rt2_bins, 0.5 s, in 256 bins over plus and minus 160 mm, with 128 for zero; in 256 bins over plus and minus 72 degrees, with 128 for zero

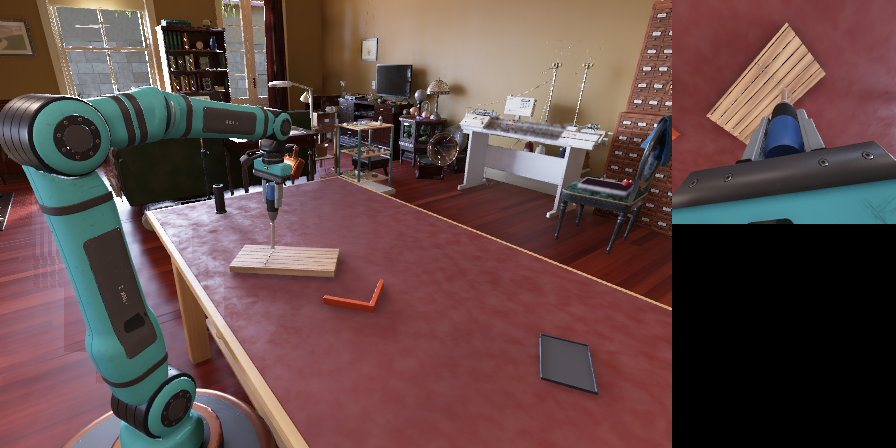R 546 -36 194, -1 7 -100, 24 97 6, 35. Base. Camera -397 -642 578, 85 36 -38, 39 -92 0

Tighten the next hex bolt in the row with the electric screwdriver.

0 126 132 127 125 127 128 196 128 128 128
